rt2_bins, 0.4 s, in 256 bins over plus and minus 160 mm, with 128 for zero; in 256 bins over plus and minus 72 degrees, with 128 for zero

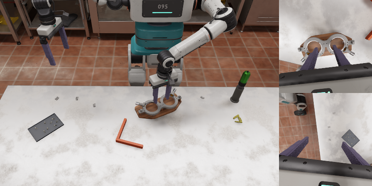R 347 -502 272, 7 5 -100, 97 -25 5, 128. L 470 -10 80, 0 0 -100, 40 -92 0, 57. Base. Camera 1245 -138 984, -67 2 -74, 2 100 0

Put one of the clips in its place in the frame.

0 133 127 85 131 134 76 0 128 128 128 128 128 128 142 128 128 128
